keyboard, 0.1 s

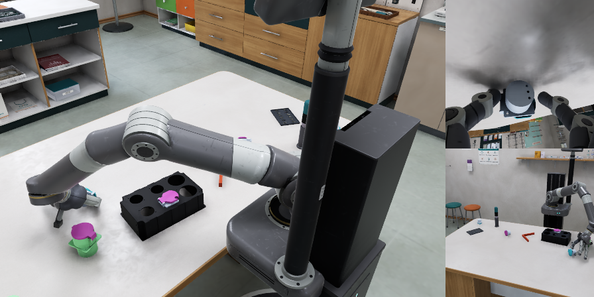R -474 884 962, 0 74 67, -97 -15 17, 59, tips 0 -42 176, 30 120 161, 0 40 178, -30 119 162. Base. Camera 915, 1 57 82, 100 -1 0

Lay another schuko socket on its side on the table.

> a1 r7 s5 index 0 1 -1
